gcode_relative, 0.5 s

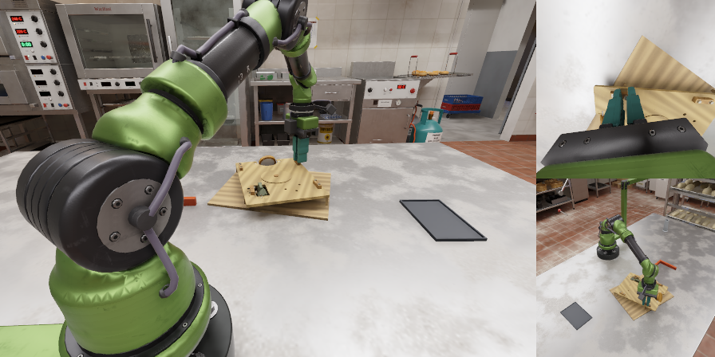R 511 -235 59, 0 -1 -100, -90 -43 0, 11. Camera -174 -122 314, 90 -2 -43, -3 -100 -1

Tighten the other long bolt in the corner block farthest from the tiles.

G91 G1 X0.0 Y0.0 Z0.0 A0.0 B0.0 C0.0 S3.9
